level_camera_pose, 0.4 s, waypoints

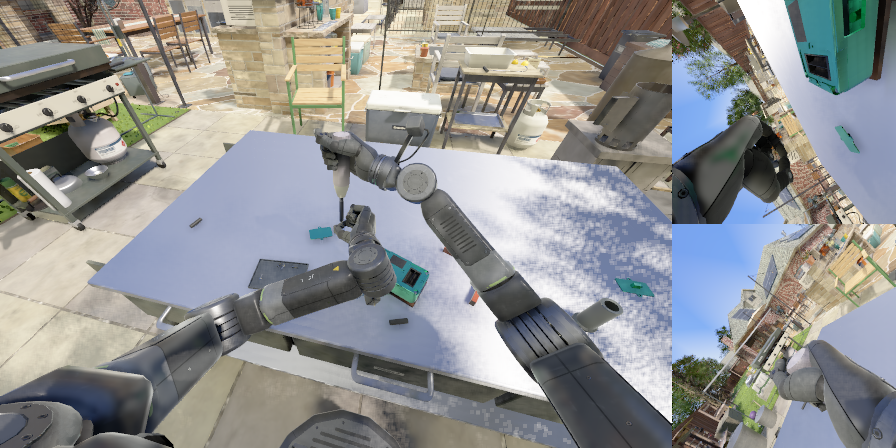R -56 244 459, -100 -6 -7, -7 -2 100, 0, tips 37 65 103, 20 35 72, 6 33 72, -8 28 69, -21 27 68. L 4 443 444, -67 29 68, -73 -9 -68, 0, tips 18 -40 106, 19 -52 108, 7 -44 67, -10 -41 60, -21 -40 55. Base. Head 14 42. Camera 597, -1 71 70, 100 1 0
R486561365400494493493498600000t500500500i500500500m500500500r500500500l500500500 L501611361433529568427491432000t500500500i500500500m500500500r500500500l500500500 B500500500 E500500

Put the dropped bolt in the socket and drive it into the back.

R486561365400495493493498600000t497509493i502509480m500510484r498512483l498513478 L501610361t500497499i501503499m500499498r500499499l500500499
